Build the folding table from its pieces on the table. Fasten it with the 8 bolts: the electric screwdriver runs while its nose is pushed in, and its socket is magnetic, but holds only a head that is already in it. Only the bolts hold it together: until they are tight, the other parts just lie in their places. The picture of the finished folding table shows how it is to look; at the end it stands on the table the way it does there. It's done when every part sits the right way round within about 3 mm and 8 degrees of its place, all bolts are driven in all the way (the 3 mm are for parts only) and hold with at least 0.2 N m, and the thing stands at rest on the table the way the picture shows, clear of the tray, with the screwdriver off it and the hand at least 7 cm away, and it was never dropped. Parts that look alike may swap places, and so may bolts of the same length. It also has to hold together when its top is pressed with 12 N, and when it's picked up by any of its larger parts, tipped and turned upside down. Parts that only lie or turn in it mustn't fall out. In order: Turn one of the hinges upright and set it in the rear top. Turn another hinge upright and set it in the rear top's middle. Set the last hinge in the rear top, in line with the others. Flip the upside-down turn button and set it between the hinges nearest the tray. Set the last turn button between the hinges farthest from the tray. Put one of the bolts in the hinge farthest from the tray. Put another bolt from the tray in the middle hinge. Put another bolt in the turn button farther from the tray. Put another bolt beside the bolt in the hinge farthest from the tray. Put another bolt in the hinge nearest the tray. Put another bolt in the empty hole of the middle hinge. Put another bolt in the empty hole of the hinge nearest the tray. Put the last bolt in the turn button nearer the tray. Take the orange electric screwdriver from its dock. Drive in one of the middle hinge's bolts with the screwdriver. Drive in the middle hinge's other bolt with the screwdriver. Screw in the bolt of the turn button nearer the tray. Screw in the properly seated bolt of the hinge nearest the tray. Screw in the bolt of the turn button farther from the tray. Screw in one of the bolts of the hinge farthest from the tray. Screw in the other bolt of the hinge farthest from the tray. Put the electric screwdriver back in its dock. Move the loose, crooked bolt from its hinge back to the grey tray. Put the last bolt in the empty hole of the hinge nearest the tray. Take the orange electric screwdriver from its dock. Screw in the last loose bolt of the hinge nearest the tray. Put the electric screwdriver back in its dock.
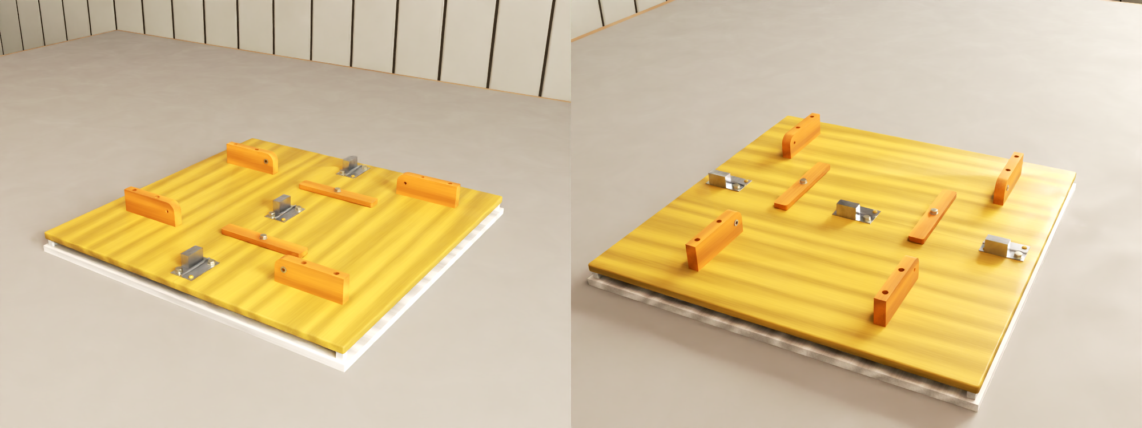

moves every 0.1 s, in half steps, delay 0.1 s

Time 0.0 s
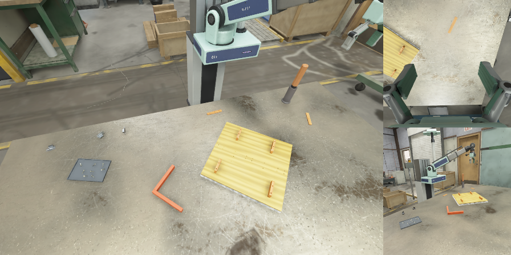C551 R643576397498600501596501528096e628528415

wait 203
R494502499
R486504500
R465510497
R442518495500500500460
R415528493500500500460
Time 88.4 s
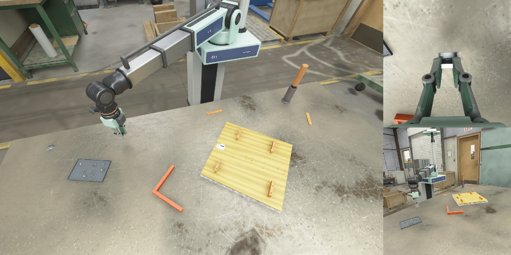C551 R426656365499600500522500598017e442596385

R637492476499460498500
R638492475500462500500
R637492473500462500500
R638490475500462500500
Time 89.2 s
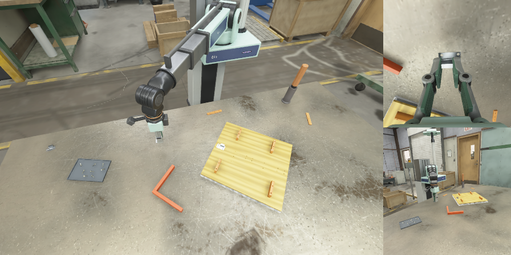C551 R471653357499600499478500598017e481593380

R638494475500460500500
R638494475500460500500
R638492475499462498500
R637494473499460498500
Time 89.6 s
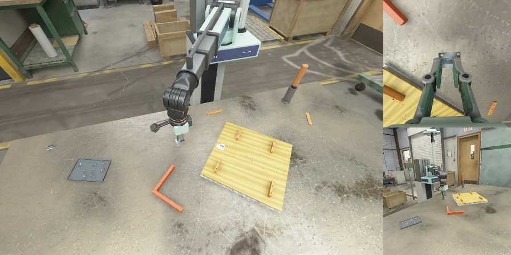C551 R493652353499600500457500590017e501593377

R637494473499460498500
R637496473500460500500
R638498475500462500500
R638500475502462499500
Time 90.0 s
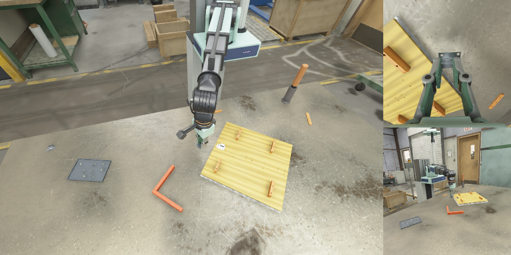C551 R516651349499600499438500579017e519592374

R638502475501462497500
R640502474501460497500
R640504474499460498500
R638506475499460498500
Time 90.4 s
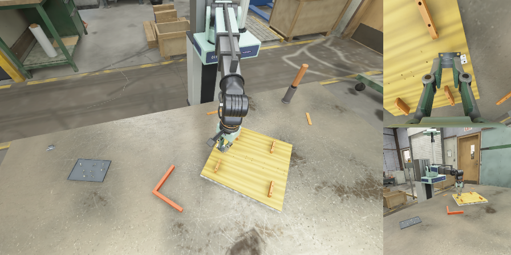C551 R538652345500600500423500564017e538592370

R631508475500462500500
R614514477500468500500
R592520481500474500500
R562526489499482498500
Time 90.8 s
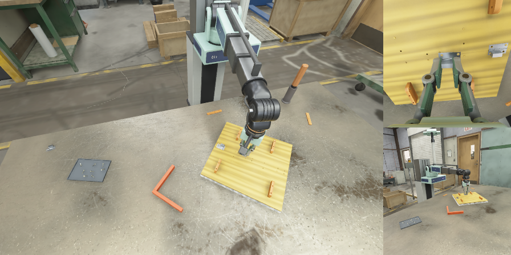C551 R557654341499600500412500548017e555594366

R537530495
R518526498
R507520500
R503512501
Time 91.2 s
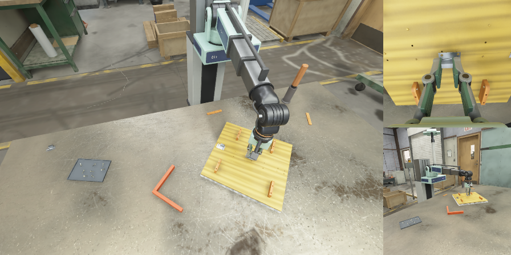C551 R562658341500600499410500544017e559598365

R500506500
hold
hold
hold
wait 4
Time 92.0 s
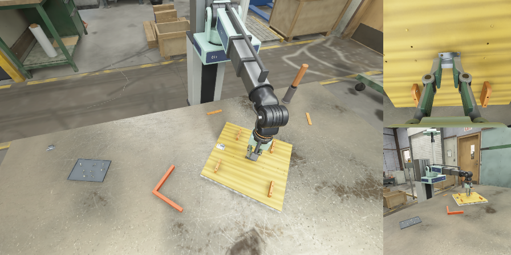C551 R562659341500600499410501544017e559598365

hold
R499504503
R499508503497500499500
R499510503
R500508500
R500506500
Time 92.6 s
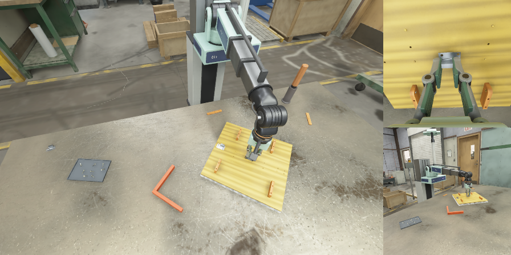C551 R562660341500600498410501544017e558599366

R500506500
hold
R500504500
hold
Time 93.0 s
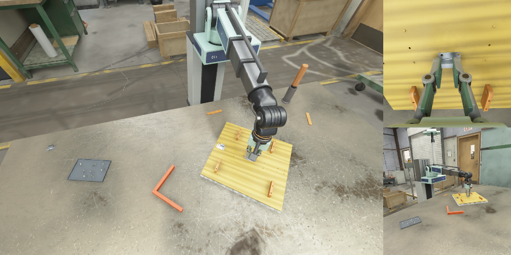C551 R562661341500600498410501544017e558600366

R500502500
R500502500
R500504500
hold
R500504500
hold
R500500500
hold
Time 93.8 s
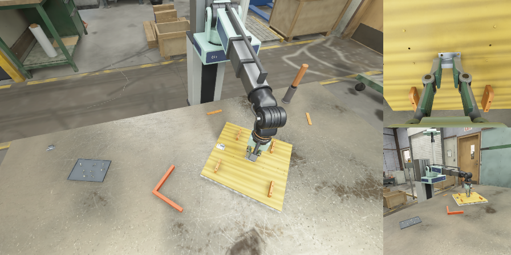C551 R562661341500600498410501544017e558600366

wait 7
R500500500500500500514
R500500500500500500510
hold
hold
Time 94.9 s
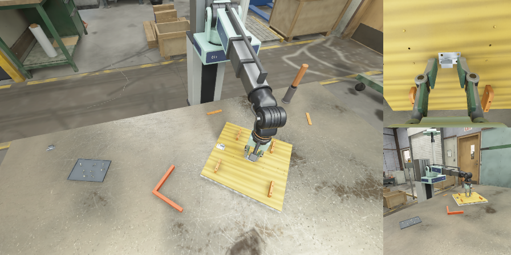C551 R562661341500600498410501544028e558600366

hold
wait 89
R500496500
R500492500
R500484500
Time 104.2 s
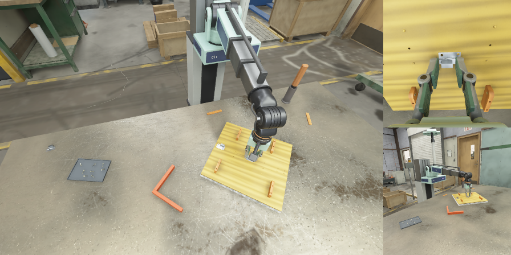C551 R562661341500600498410501544027e558600366

R500476500
R500464500
R500452500
R499444498
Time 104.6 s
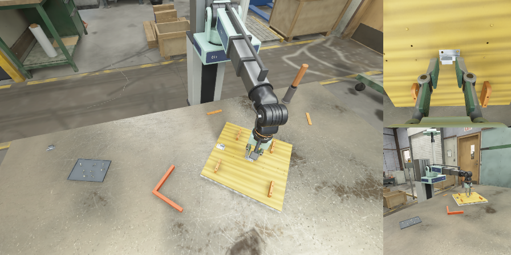C551 R562657341500600498410501544027e558596366

R497444499
R498452501
R500464500
R500480500
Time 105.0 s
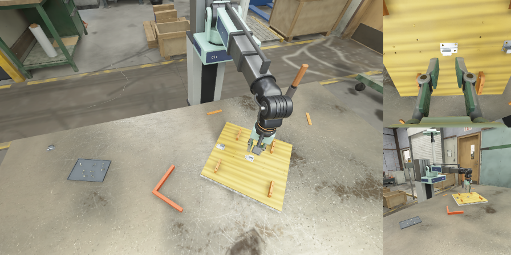C551 R562648341500600498410501544027e558589366

hold
hold
hold
hold
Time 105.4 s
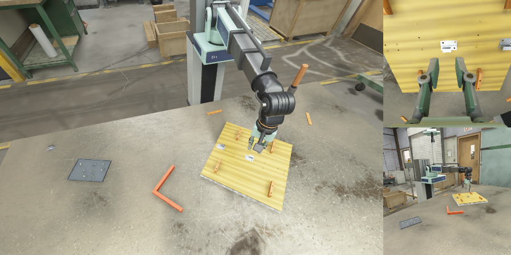C551 R562646341500600498410501544027e558588366

hold
B500498500
B500493500
B500486500
B500479500
B500472500
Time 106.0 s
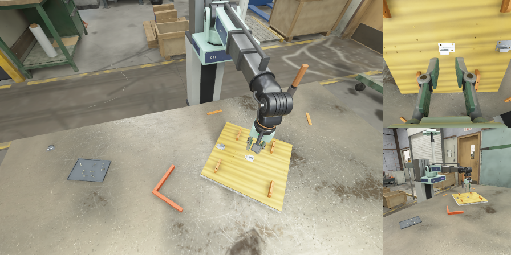C551 R558646340500600498410501544027e553588365

B500464500
B500458500
B500452500
B500447500
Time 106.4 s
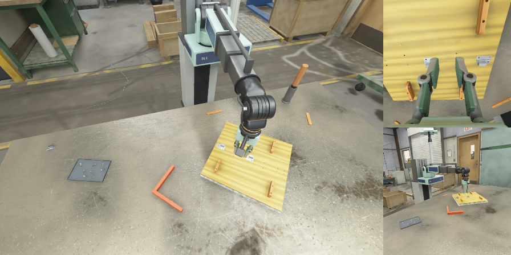C551 R542646336500600498410501544027e536588360

B500442500
B500438500
B500435500
B500432500
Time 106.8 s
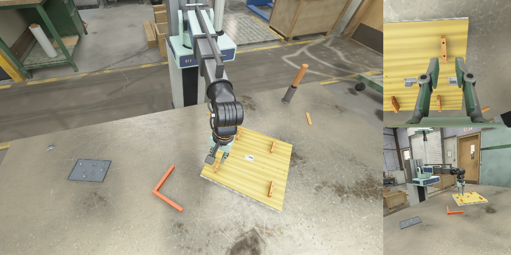C551 R518646329500600498410501544027e510588354

B500429500
B500428500
B500427500
B500428501
